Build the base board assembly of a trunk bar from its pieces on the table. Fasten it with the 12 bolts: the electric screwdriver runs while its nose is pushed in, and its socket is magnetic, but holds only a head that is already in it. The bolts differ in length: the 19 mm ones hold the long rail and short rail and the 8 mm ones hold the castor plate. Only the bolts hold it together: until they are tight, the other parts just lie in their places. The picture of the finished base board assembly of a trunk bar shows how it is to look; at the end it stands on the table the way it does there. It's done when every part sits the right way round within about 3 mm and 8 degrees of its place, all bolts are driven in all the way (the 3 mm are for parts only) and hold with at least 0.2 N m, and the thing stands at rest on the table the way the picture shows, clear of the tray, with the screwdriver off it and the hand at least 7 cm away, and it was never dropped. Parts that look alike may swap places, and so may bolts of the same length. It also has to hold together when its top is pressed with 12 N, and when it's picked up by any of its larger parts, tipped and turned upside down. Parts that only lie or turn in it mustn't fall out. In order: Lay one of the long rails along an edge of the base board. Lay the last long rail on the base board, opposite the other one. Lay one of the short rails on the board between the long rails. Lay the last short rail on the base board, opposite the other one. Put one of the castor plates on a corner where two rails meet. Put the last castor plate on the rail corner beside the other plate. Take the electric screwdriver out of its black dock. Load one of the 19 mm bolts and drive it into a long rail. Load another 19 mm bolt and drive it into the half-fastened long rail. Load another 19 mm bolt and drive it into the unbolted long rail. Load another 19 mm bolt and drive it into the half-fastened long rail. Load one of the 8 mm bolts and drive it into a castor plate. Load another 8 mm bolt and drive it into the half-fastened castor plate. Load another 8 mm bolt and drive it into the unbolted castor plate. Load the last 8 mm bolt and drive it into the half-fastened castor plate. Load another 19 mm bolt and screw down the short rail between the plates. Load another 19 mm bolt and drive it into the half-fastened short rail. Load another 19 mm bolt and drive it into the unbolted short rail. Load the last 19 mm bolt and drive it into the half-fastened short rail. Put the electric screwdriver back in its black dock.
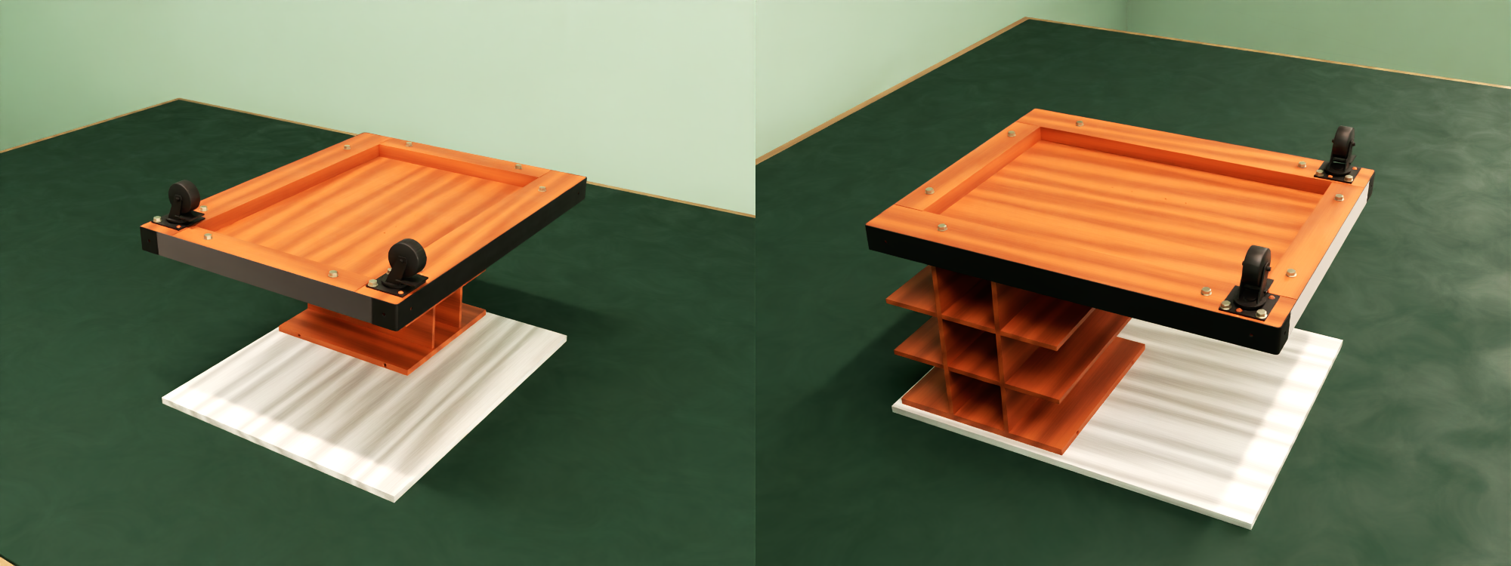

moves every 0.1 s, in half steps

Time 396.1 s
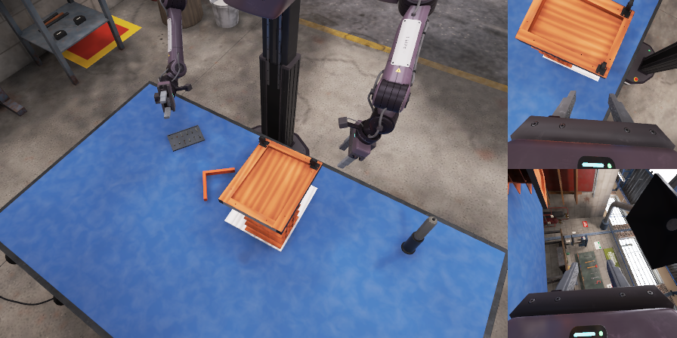C556 R402732474516471406496404529053e402693595 L557730415461592508517498599061e597630475

L561512464500478534500
L543514475499488525500
L526508489497494516500
L511502497498496508500
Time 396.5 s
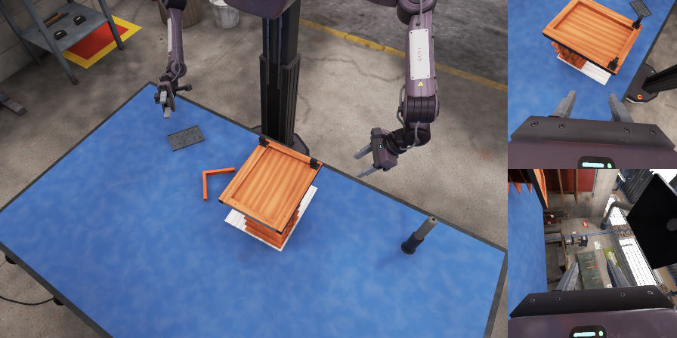C556 R402732474516471406496404529053e402693595 L568733409443582504506500600061e595633473

hold
hold
hold
hold
hold
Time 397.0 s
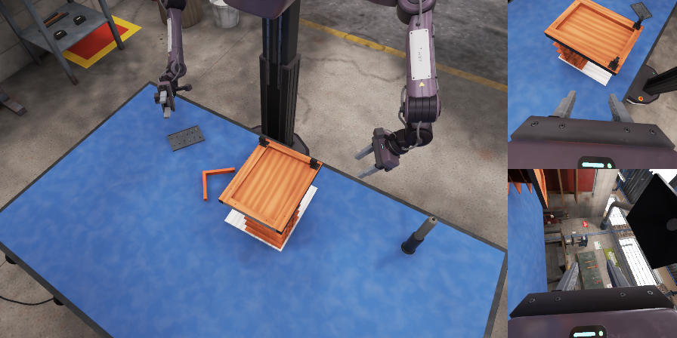C556 R402732474516471406496404529053e402693595 L568733409442582503505500600061e595633473

B500502500
B500509500
B500517500
B500526500
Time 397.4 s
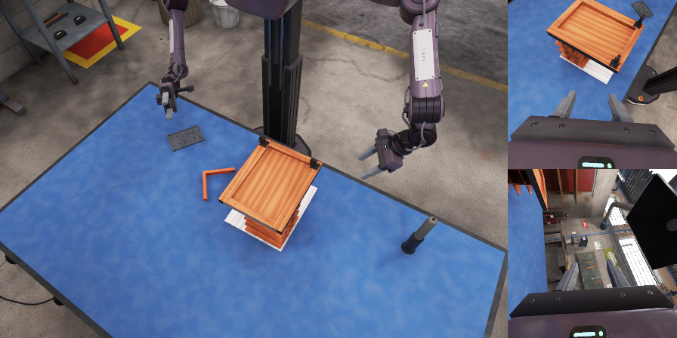C556 R405732472515471406496404529053e405693593 L571732407443582503505500600061e598633471

B500533500
B500540500
B500546501
B500551501
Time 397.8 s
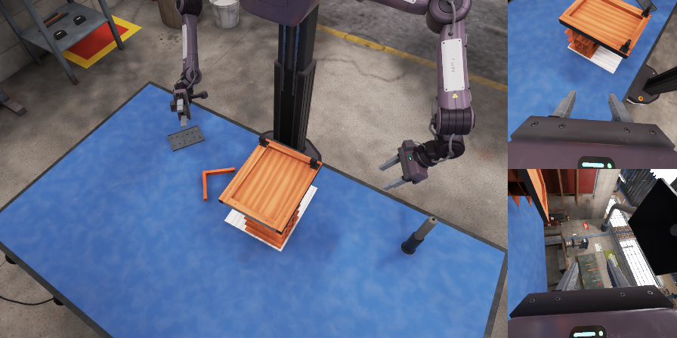C556 R422732461516471406496404529053e420693583 L588733396442582503505500600061e613633462

B500553500
B500554500
B500555500
B500555500
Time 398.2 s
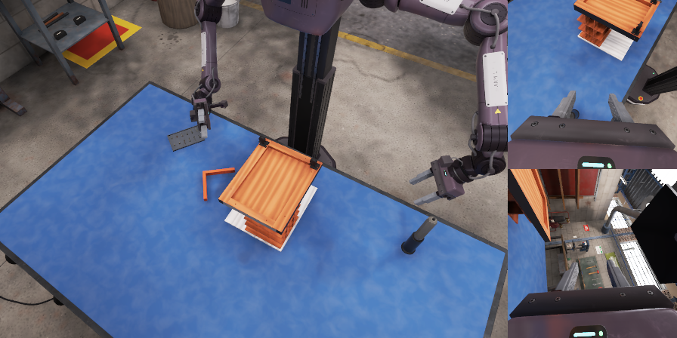C556 R442732448516471406496404529053e440693570 L608733383442582503505500600061e633633449

B500553500
B500549501
B499544501
B499538500
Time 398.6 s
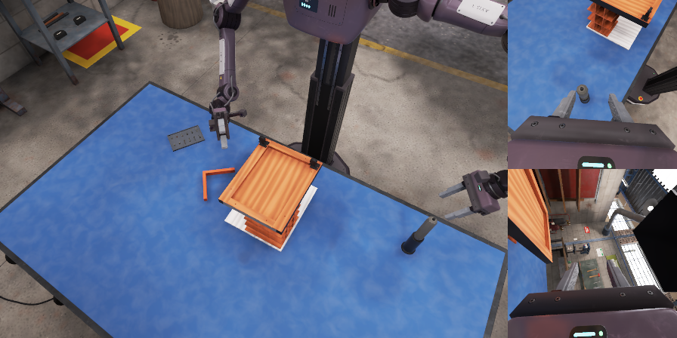C556 R460732436516471406496404529053e458693558 L627733372442582503505500600061e652632437

B500531500
B500523500
B500515500
B500507500
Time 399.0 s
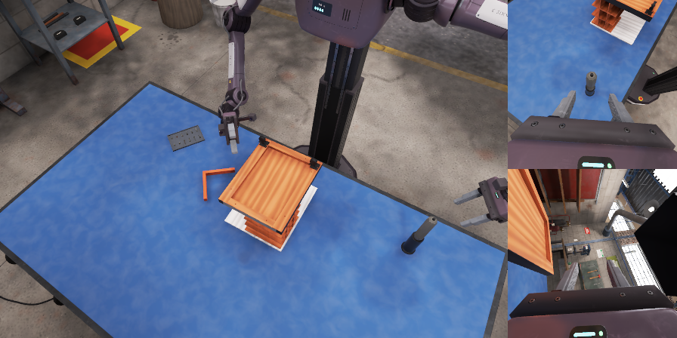C556 R468732431516471406496404529053e468693553 L634733367442582503505500600061e661632432

hold
hold
hold
hold
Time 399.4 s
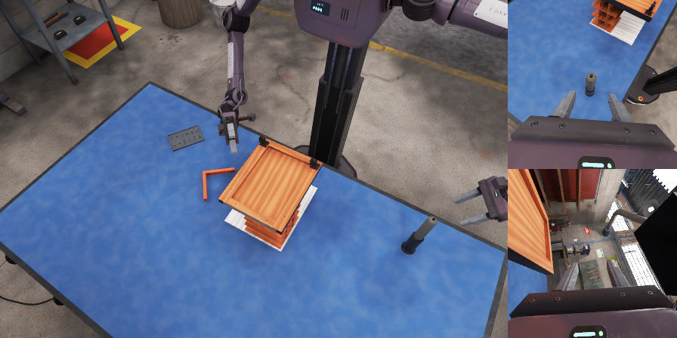C556 R467732432516471406496404529053e468693553 L634732367442582502505500600061e661632431

hold
hold
hold
hold
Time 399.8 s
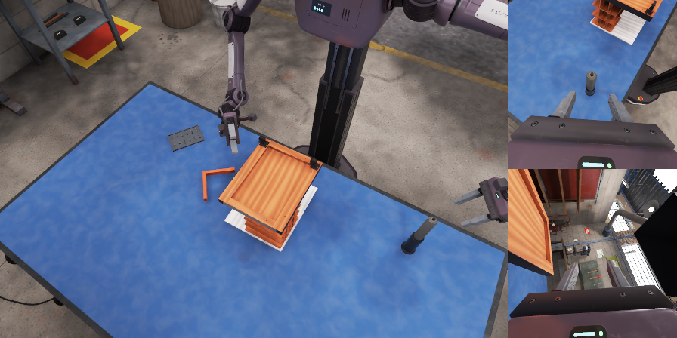C556 R468732431516471406496404529053e468693552 L634733367442582503505500600061e661633431

hold
hold
hold
hold
hold
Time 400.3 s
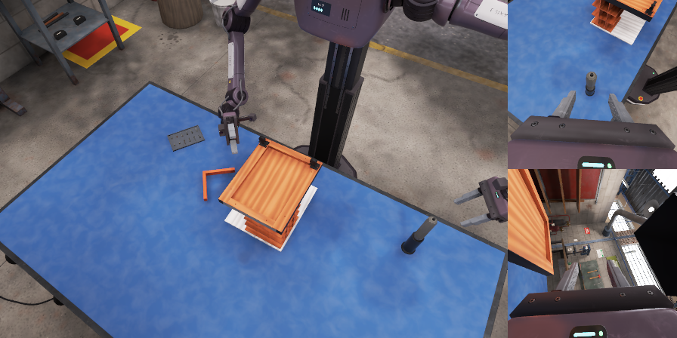C556 R468732432516471406496404529053e468693552 L634733367442582503505500600061e661633431

hold
hold
hold
hold
hold
hold
hold
hold
L499498504
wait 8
L499500504
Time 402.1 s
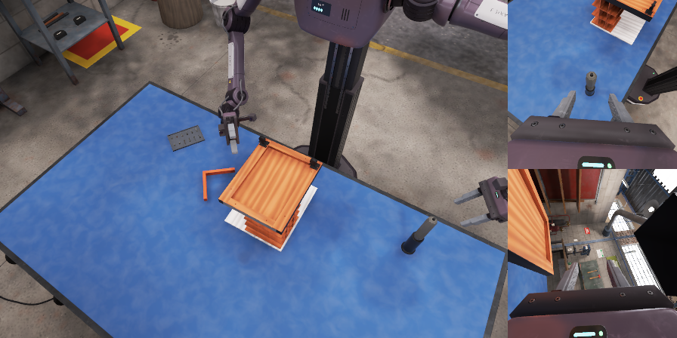C556 R468732432516471406496404529053e468693552 L634733367442582503505500600061e661633431

L493506502
L487516502
L477534501
L468550501
